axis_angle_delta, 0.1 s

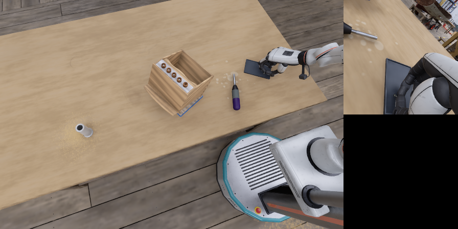R 567 -6 4, 6 3 -100, 86 51 7, 0, tips 24 57 155, 27 73 156, 10 62 95, -14 58 85, -30 58 77. Base. Camera 198 706 838, 32 -14 -94, -32 -95 3

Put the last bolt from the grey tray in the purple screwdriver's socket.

position: 0.1 0.0 1.1; thumb: 0.0 0.3 -0.1; index: 0.0 -0.3 -0.1; middle: 0.0 0.0 0.0; ring: -0.1 0.1 0.0; little: 0.0 0.0 0.0
